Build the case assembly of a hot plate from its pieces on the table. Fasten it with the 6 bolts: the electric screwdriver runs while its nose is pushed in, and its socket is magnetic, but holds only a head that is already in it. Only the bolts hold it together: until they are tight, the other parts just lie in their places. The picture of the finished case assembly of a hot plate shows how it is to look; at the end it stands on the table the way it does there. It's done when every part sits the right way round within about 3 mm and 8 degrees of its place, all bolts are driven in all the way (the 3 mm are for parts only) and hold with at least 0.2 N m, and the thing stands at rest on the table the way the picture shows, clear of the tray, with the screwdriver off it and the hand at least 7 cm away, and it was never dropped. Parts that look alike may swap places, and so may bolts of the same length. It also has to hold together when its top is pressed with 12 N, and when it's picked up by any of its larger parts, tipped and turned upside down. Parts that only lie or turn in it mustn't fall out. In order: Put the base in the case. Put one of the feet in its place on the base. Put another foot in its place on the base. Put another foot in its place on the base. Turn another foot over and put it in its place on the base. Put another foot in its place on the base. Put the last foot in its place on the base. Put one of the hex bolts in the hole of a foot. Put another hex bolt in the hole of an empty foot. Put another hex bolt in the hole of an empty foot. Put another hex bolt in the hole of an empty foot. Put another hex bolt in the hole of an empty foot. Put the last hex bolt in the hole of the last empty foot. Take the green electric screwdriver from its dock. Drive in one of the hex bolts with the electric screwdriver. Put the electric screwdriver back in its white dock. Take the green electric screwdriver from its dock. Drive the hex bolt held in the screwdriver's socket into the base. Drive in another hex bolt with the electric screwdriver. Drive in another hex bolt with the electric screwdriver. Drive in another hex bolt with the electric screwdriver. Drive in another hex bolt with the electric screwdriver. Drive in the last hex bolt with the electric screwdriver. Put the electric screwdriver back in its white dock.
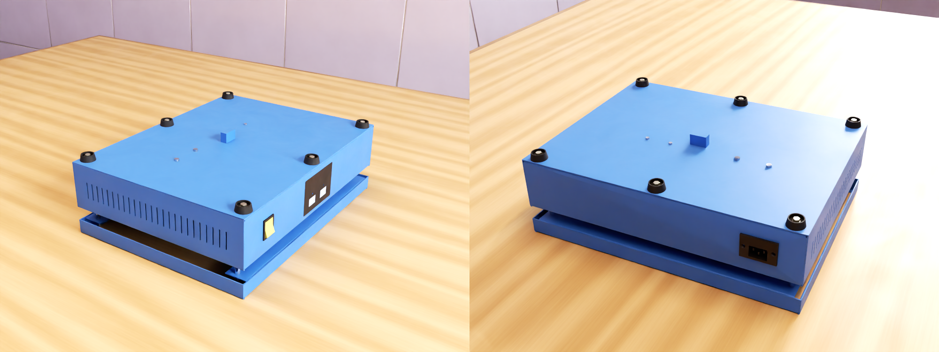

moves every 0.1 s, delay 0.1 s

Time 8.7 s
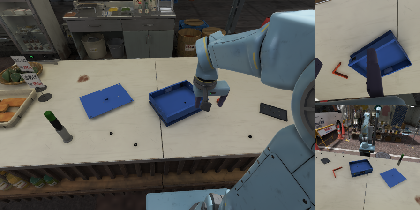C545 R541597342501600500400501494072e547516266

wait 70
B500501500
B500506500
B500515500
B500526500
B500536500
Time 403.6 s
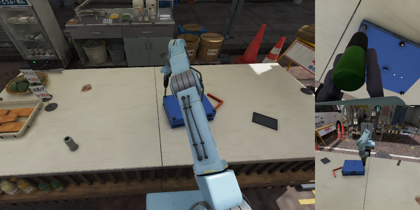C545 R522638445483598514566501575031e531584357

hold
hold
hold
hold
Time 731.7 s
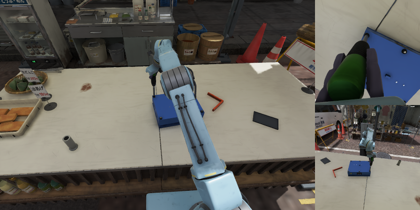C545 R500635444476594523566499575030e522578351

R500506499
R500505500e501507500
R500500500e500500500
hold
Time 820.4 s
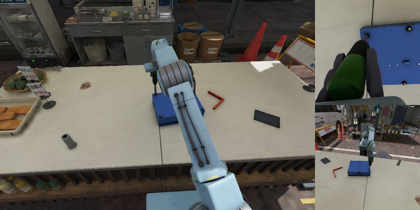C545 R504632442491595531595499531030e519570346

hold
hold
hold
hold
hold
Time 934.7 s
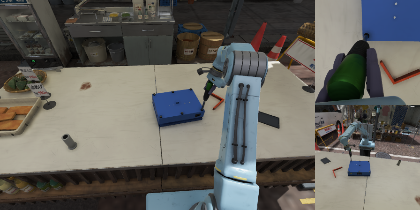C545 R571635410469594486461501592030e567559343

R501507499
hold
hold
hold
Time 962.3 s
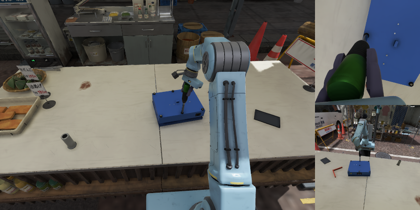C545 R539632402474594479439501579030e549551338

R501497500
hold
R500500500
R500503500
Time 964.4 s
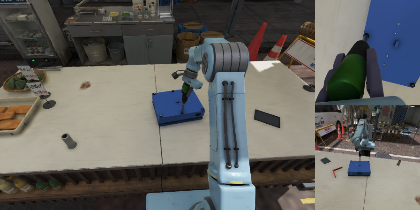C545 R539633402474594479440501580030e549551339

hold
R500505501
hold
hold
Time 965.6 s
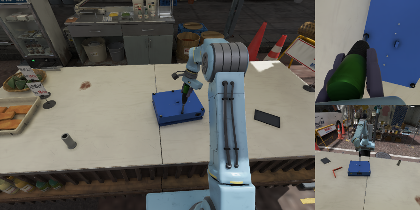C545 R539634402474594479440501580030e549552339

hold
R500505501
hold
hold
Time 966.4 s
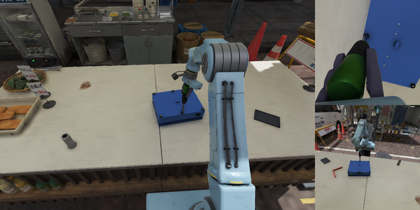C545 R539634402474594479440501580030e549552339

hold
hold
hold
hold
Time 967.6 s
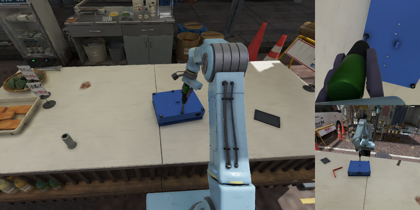C545 R539634402474594479440501580030e549552340

R500506500
hold
hold
R500505501
hold
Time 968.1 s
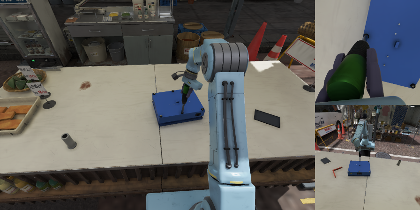C545 R539635402474594479440501580030e549552340

hold
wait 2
Re496501501
hold
hold
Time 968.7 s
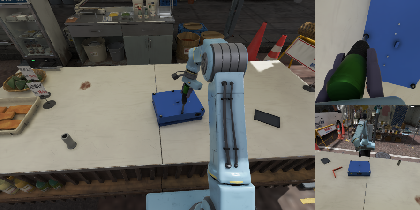C545 R539634402474594479440501580030e548552340

hold
R500502500
R500500500
R499499500500500500500
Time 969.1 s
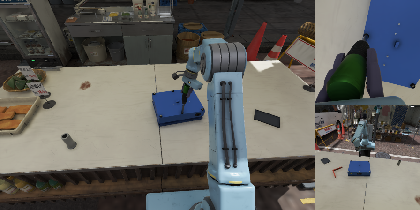C545 R539634402474594479440501580030e548552339

R499498500
R499498500
R499496500
R500494500
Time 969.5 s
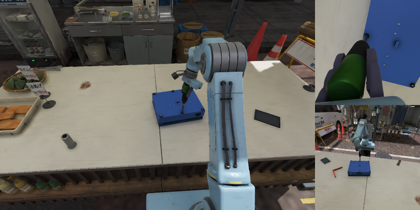C545 R538633402474594479440502580030e548551339

R500493500
R501494500
R500495500
R500495499
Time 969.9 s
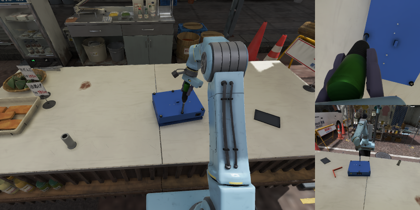C545 R539631402473594479440501580030e548550338

R500495499
hold
hold
hold
hold
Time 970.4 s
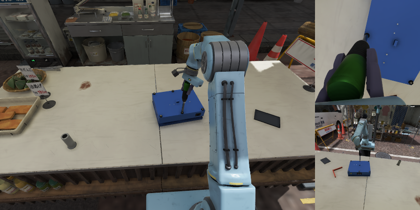C545 R538630402474594479440501580030e548550338

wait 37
R499498500500501500500
R495497499500503500500
R488495497500507500500
R477494494500515500500
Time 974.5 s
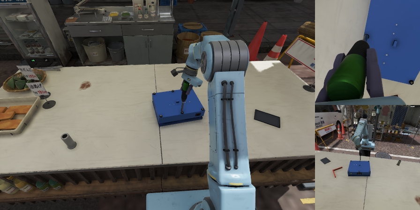C545 R536629401472594480444501583030e546549336

R467493491500521500500
R459493488500525500500
R456494488500527500500
R463497490500523500500
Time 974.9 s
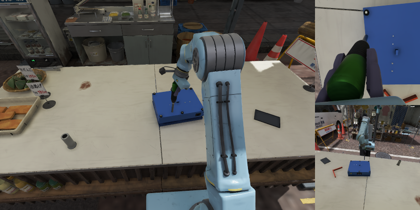C545 R519627397467594492478500597030e537542328

R474501493500517500500
R486504496500509500500
R494504498500503500500
hold
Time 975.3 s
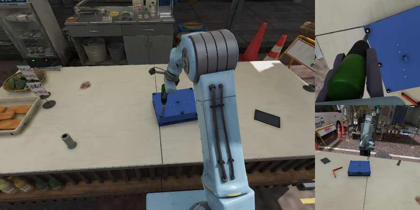C545 R511628395467594498494500600030e532540325

hold
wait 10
R500500500
R498501501
R495502502
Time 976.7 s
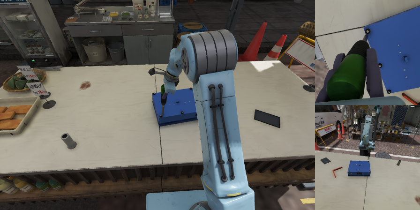C545 R511628395467594498494500600030e532540325

R493503502
R494505502
R496504502
R498503501
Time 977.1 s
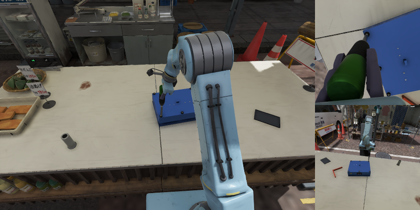C545 R509630396467594498494500600030e531542327

hold
hold
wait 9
R500501500
R500503500
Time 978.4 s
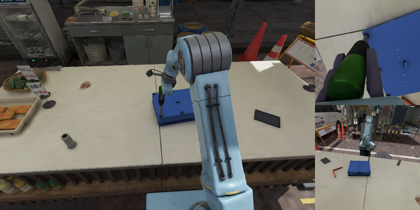C545 R508631396467594498494500600030e530542327

R500504500e500506499
R500504500
R500499500e500498501
hold
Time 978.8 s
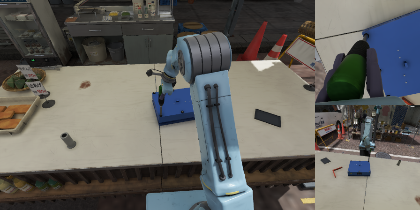C545 R508630396467594498494500600030e530541327

hold
hold
hold
hold
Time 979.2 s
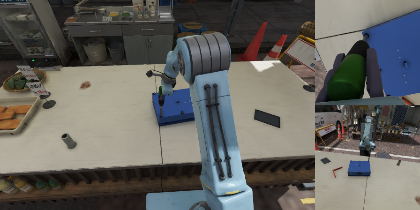C545 R508632396467594498494500600030e530542327

hold
hold
hold
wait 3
R499500500500496500500
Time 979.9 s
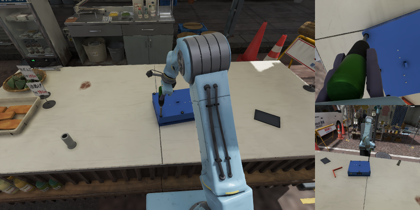C545 R508632396467594498494500600030e530542327

R498500499500488500500
R498501499500483500500
R498501499500482500500
R498501499500482500500
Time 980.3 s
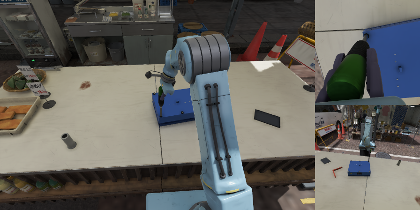C545 R508632396468594491472500596030e531544330

R498500499500481500500
R498500499500482500500
R498500499501482500500
R498499499501481500500
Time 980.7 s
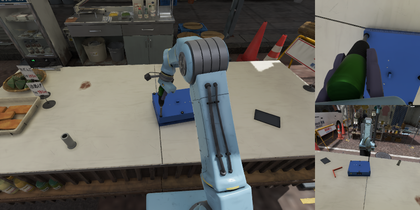C545 R507632395472594482447501585030e532547333

R498499499500482500500
R499500498500482500500
R499501498501482501500
R499500498501482501500
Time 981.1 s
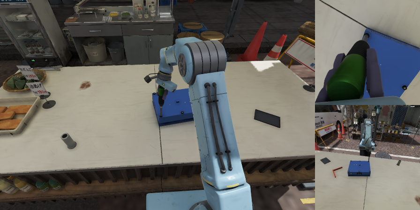C545 R506632395478594475426501567030e532549335

R499500498500481500500
R498500498501481500500
R499500498501482500500
R499500499501486500500
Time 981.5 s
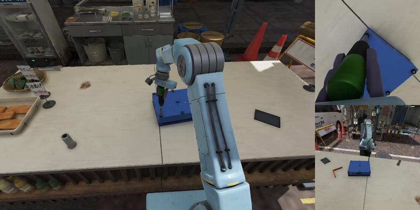C545 R506632394486594469410501544030e532551337

hold
hold
hold
hold
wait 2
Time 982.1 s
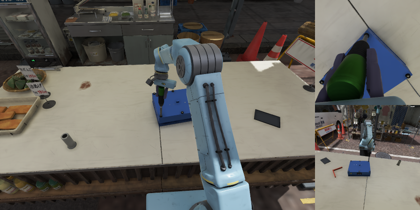C545 R506632393488594468408501539030e532552337

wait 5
R500499500
R500498499500500500500
hold
R500499500
R500501500
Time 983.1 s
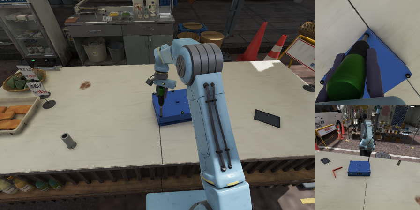C545 R506632393488594468408501539030e532551337

R500503500
R500503499
R500505499
R500505499
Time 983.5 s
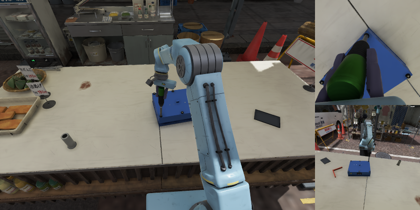C545 R506632393488594469408501539030e532551337

hold
hold
hold
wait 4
R500504499
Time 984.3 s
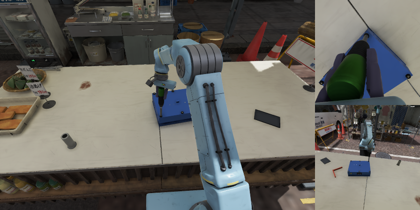C545 R506633393488594469408501539030e531551337

hold
R500504500
R500504500
R500505499
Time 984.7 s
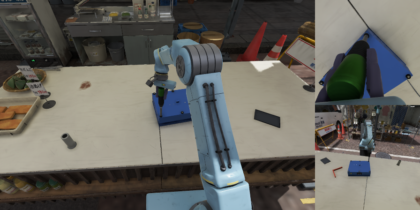C545 R506633393488594469408501539030e531552337

hold
hold
hold
R500505500
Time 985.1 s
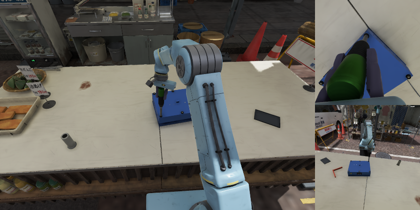C545 R506633393488594469408501539030e531552337

hold
hold
hold
R500505499
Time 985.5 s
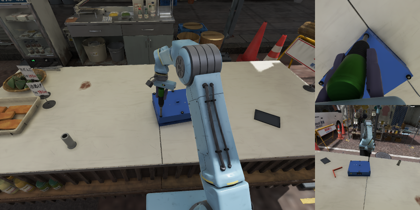C545 R506634393488594469408501539030e531552338

hold
hold
hold
hold
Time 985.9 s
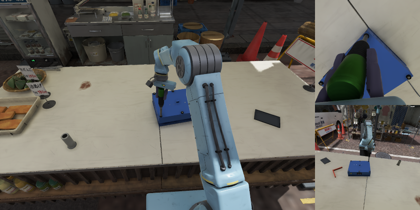C545 R506634393488594469408501539030e531552338

R500505499
hold
hold
hold
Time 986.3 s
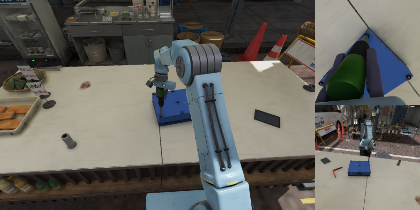C545 R506634393488594469408501539030e531552338

R500505499
hold
hold
R500505500
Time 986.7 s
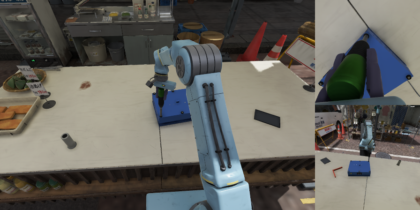C545 R506634393488594469408501539030e531552338

hold
hold
R500505499
hold
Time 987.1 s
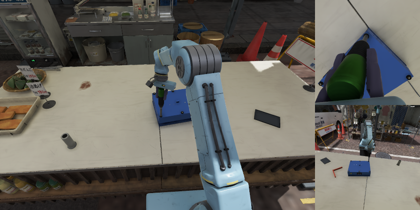C545 R506634393488594469408501539030e531552338

hold
hold
hold
hold
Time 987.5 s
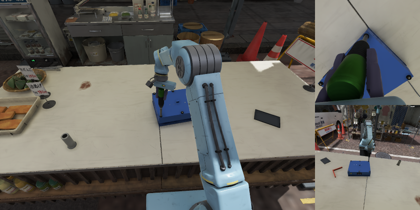C545 R506634393488594469408501539030e531552338

hold
hold
hold
hold
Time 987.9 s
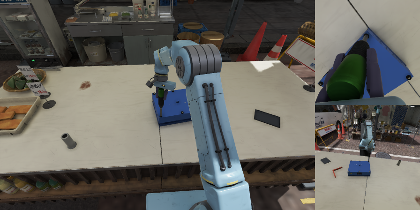C545 R506634393488594469408501539030e531552338

hold
R500505499
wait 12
R500503500
R500500500
R500499500
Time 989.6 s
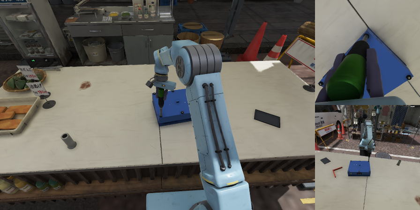C545 R506634393488594469408501539030e531552338

R500498499500500500500
R500497499
R500496499
R500494500
